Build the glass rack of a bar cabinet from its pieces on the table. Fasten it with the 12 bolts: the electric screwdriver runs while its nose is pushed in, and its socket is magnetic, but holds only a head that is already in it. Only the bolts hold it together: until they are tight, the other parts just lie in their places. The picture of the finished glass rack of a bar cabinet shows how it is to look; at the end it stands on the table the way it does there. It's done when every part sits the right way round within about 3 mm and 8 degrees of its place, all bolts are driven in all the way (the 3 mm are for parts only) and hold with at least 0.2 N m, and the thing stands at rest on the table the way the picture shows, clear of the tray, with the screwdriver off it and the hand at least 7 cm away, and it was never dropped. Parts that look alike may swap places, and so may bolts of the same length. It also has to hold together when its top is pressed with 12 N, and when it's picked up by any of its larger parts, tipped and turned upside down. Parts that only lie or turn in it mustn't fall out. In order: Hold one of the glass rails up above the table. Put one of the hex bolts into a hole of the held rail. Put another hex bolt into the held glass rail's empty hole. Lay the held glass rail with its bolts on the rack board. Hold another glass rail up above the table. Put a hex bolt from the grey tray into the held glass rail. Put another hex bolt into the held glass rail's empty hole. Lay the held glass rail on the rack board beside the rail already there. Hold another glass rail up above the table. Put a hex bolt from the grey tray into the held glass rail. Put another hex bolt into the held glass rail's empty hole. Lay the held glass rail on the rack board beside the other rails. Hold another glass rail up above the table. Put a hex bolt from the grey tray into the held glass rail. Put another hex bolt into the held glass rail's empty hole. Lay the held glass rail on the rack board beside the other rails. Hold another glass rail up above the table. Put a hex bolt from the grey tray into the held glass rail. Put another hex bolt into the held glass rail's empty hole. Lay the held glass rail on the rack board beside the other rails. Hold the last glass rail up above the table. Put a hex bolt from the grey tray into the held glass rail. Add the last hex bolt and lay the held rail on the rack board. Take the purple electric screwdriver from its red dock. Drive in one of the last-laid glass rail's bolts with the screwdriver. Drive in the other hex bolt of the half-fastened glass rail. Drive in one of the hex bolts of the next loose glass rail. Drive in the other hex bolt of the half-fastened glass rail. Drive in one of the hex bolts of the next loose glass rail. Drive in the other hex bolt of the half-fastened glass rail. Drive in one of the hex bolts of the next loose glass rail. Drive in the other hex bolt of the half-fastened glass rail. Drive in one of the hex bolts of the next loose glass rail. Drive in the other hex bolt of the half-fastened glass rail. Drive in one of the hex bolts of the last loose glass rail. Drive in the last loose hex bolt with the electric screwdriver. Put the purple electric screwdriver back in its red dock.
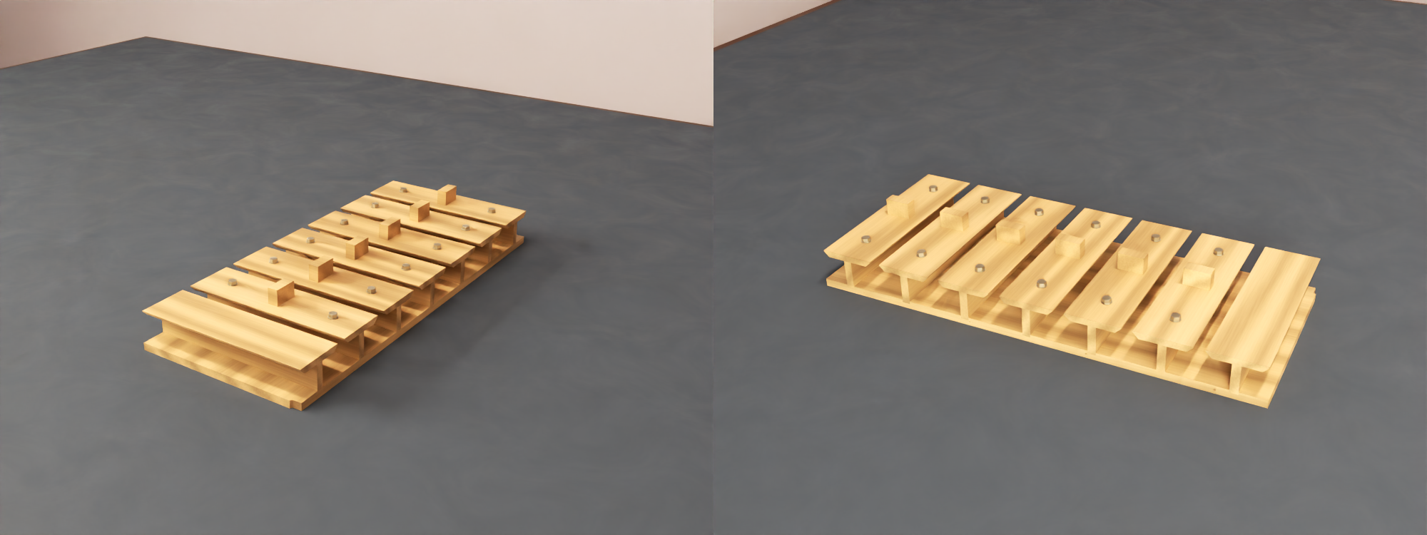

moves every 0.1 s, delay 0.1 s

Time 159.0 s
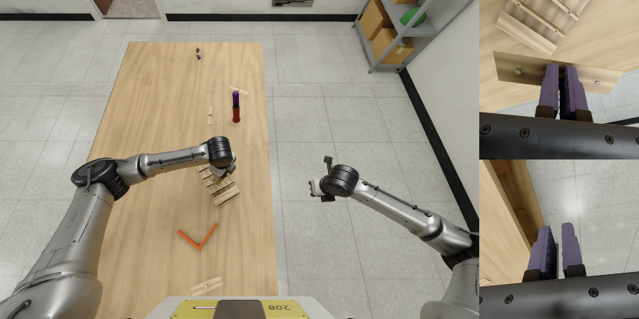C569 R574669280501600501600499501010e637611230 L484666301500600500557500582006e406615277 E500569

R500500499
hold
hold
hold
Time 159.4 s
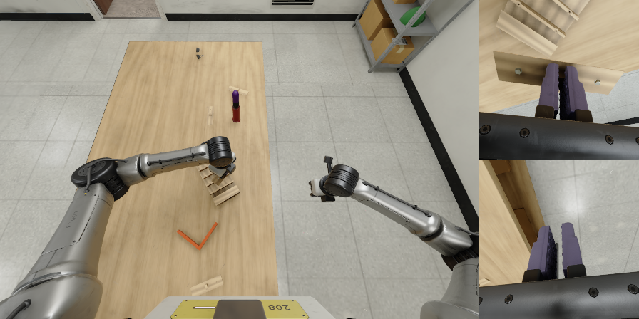C569 R574669280501600501600499501010e637611229 L484666301500600500557500582006e405615277 E500569

hold
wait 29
L498501502500496500500
L496503505500490500500
L492506510500482500500
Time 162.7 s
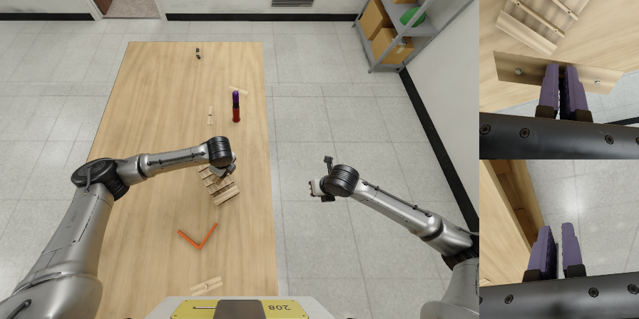C569 R574669280501600501600499501010e637611229 L483666301500600500553500585006e405615276 E500569

L487508514500474500500
L483511518500465500500
L480515521500459500500
L479516523500456500500
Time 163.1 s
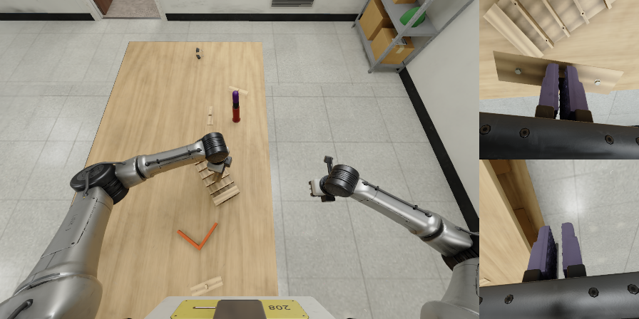C569 R574669280501600501600499501010e637611229 L477670308500600500514500599006e403619273 E500569

L479515523501455500500
L480515523501455500500
L481516523500454500500
L481516522500454500500
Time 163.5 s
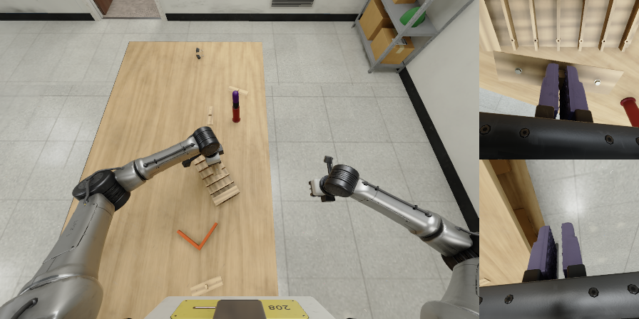C569 R574669280501600501600499501010e637611229 L468677318500600500450500587006e403624269 E500569

L481515522500455500500
L480514522500455500500e505506497
L479515523500455500500
L478515523501455501500
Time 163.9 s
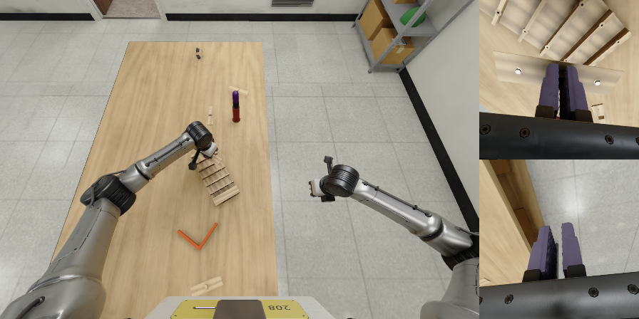C569 R574669280501600501600499501010e637611229 L460683327500600499407500537006e406627267 E500569

L478516523501455501500
L481516521500458500500
L484517519500463500500
L488517515501471500500
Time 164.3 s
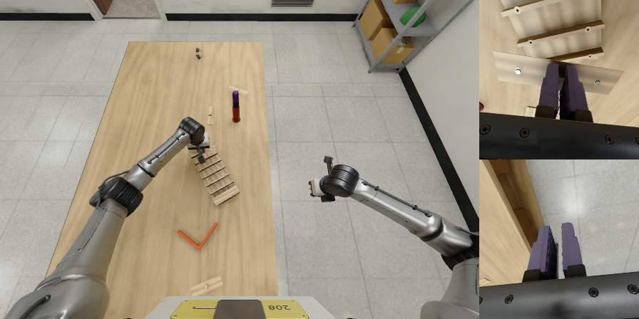C569 R574669280501600501600499501010e637611229 L452689335500600499402500481006e410629267 E500569

L492517510501479500500
L496513506500488500500
L499509503500495500500
L500504502
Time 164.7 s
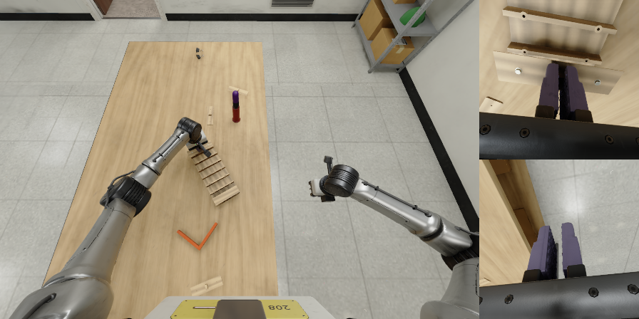C569 R574669280501600501600499501010e637611229 L448697340501600498414500450006e415631268 E500569

hold
hold
hold
hold
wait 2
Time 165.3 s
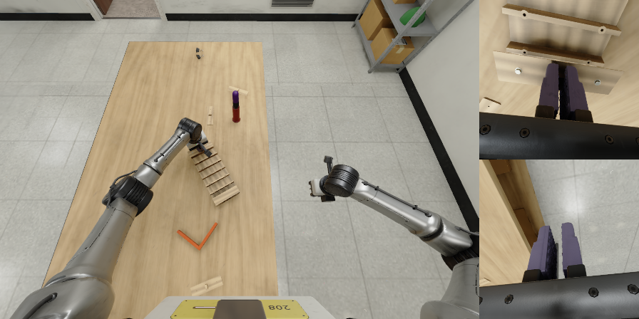C569 R574669280501600501600499501010e637611229 L448697340500600499414500449006e416631268 E500569

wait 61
L500505501
L500511501
L501514501
L501514501501500500500
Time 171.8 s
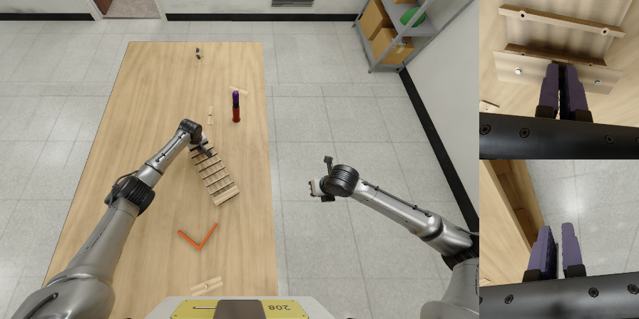C569 R574669280501600501600499501010e637611229 L448701341501600499414500449006e418631269 E500569

L501511501
L500507500
hold
hold
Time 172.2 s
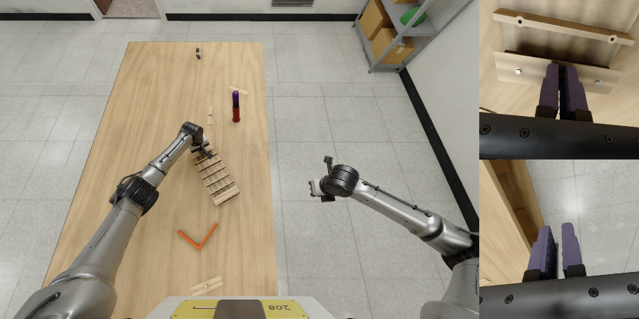C569 R574669280501600501600499501010e637611229 L448704341500600500414500449006e420632269 E500569

hold
L500500500
Le504503498
hold
hold
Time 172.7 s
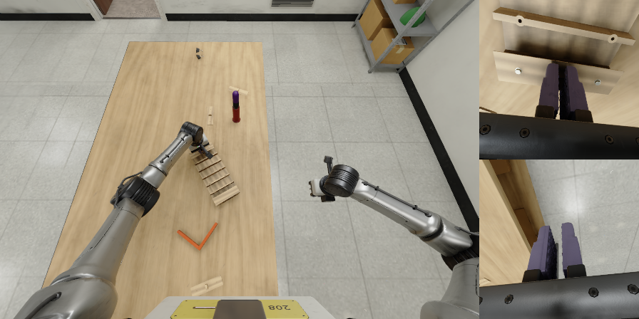C569 R574669280501600501600499501010e637611229 L448704341501600499414500449006e421632268 E500569

hold
hold
hold
hold
hold
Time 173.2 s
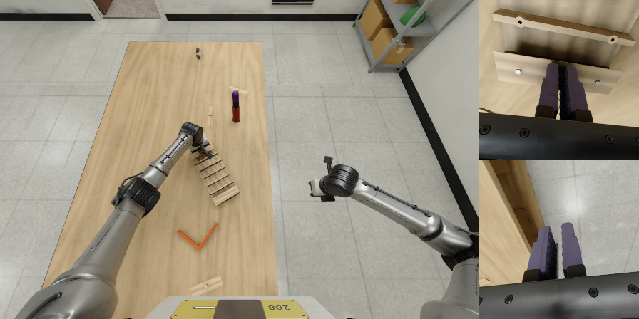C569 R574669280501600501600499501010e637611229 L448704341500600500414500449006e421632268 E500569

hold
hold
hold
hold
hold
hold
hold
hold
hold
hold
hold
hold
hold
L500500500500499500500
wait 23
L500501500
L500502500
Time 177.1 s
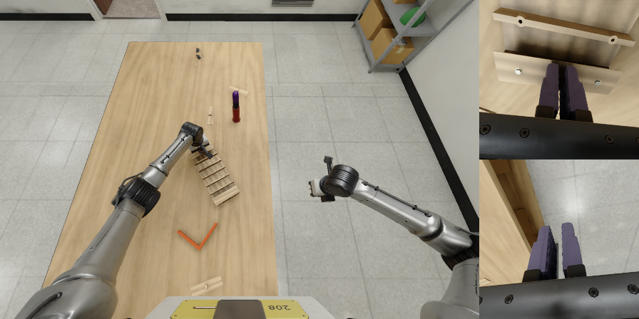C569 R574669280501600501600499501010e637611229 L448704341500600500414500449006e421632268 E500569

L500502500
L500502500
L500502500
L500502500
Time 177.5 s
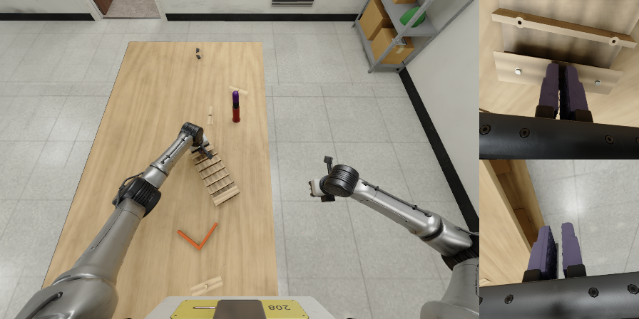C569 R574669280501600501600499501010e637611229 L448705341501600500414500449006e421633268 E500569

L500502500
L500502500500500500515
L500501500500500500507
hold
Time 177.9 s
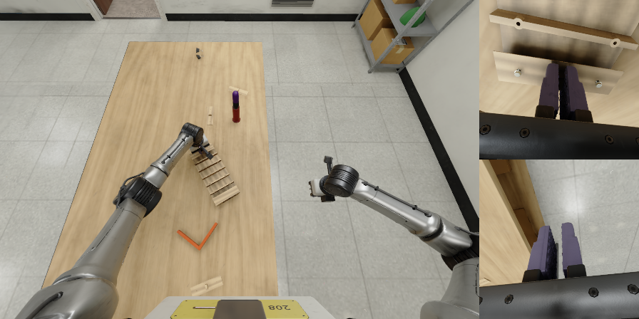C569 R574669280501600501600499501010e637611229 L448706341500600500414500449006e422633268 E500569

hold
hold
hold
hold
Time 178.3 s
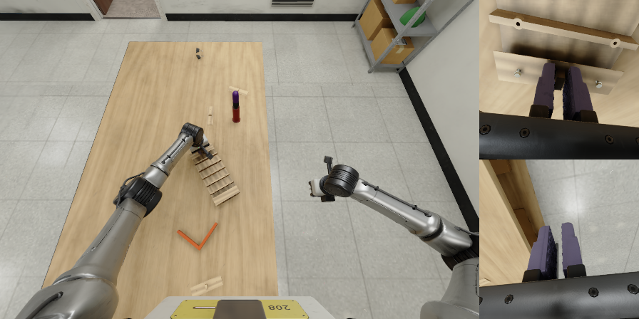C569 R574669280501600501600499501010e637611229 L448706341500600500414500449013e422633268 E500569

hold
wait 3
Le514512492
hold
hold
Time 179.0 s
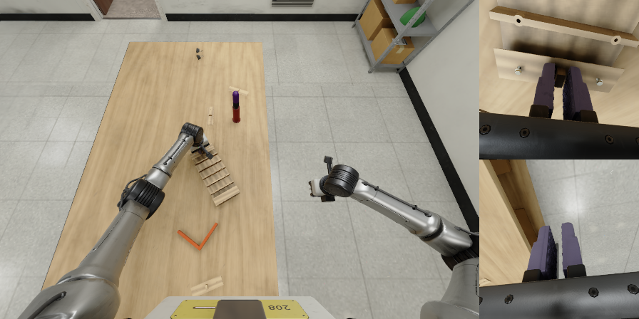C569 R573669280501600501600499501010e637611229 L448706341501600500414501449013e424634267 E500569

L499500501500500501500
hold
hold
L501500499
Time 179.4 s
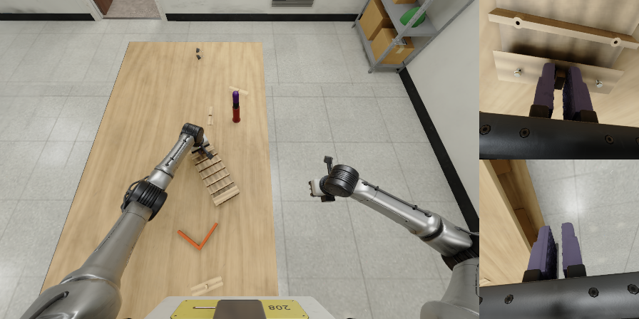C569 R574669280501600501600499501010e637611229 L448706341500600499414500449013e426635266 E500569

hold
hold
hold
hold
hold
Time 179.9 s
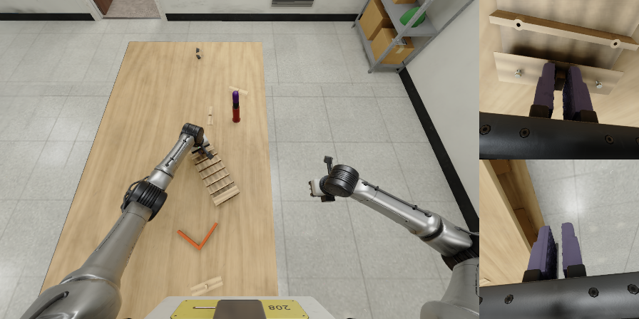C569 R574669280501600501600499501010e637611229 L448706341500600499414500449013e426635266 E500569

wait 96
L500497500
L500493500
L499486500
L499478500500500500520
L499468501
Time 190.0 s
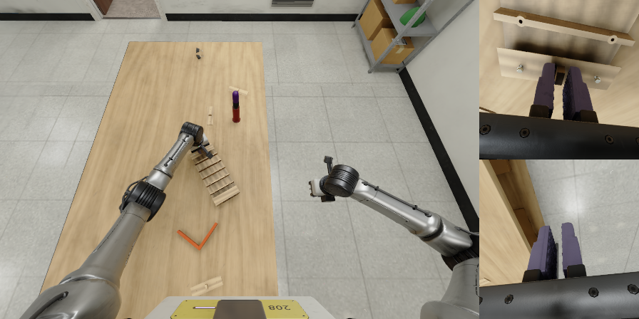C569 R574669280501600501600499501010e637611229 L448702341500600499414500449013e423636265 E500569

L500459501
L501453500
L502451499
L502450498
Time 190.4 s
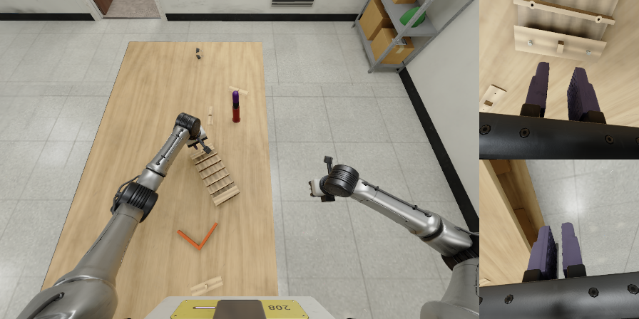C569 R574669280501600501600499501010e637611229 L448684341500600500414500449033e417634265 E500569

L501449499
L500448500
L500448501e492485512
L500453500e489482513
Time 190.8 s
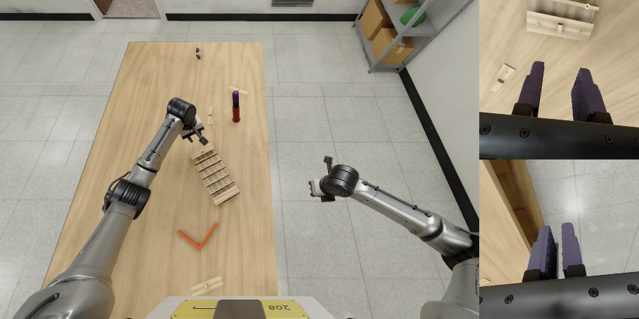C569 R574669280501600501600499501010e637611229 L448663341500600500414500449033e413629268 E500569

L500459500e485478513
L500469500e485479512
L499479501
L499489501e495491504
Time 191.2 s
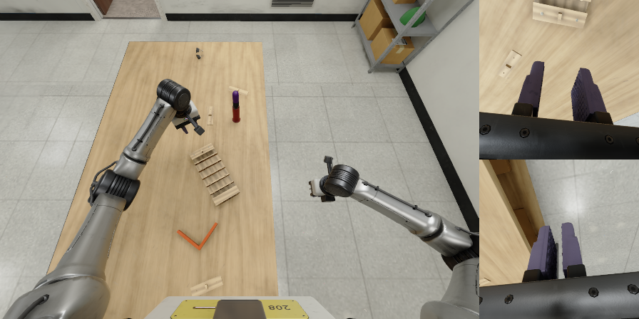C569 R574669280501600501600499501010e637611229 L448647341500600500414500449033e408622273 E500569

L500496500
hold
hold
hold
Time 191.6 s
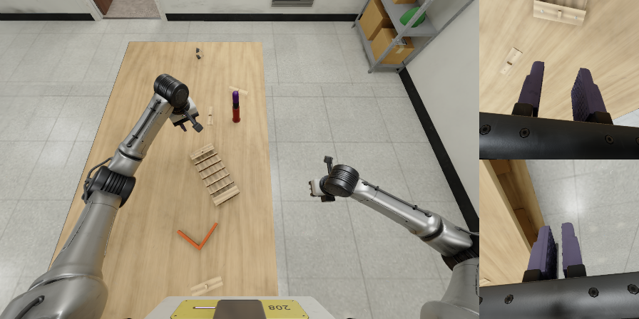C569 R574669280501600501600499501010e637611229 L448645341500600499414500449033e407621273 E500569

hold
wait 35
B502500499
B509500493
B523500484
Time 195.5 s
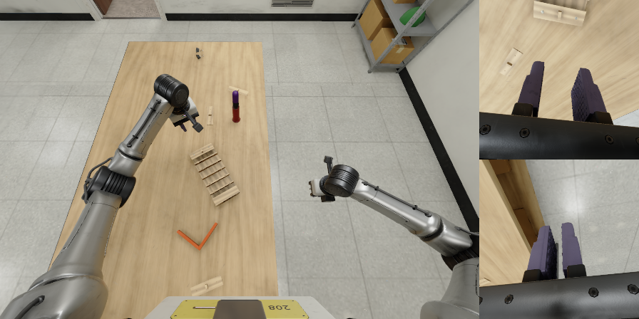C569 R574669280501600500600499500010e637611230 L449645341500600499414500450033e408621275 E500569

B537500474
B549501465
B558503459
B562504456
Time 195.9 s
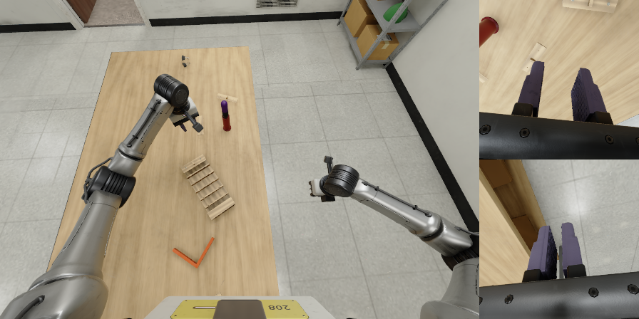C569 R578665286501600501600499496010e638607233 L455642352500600499412500453033e411617287 E500569

B562506456
B558508459
B550508464
B540507471
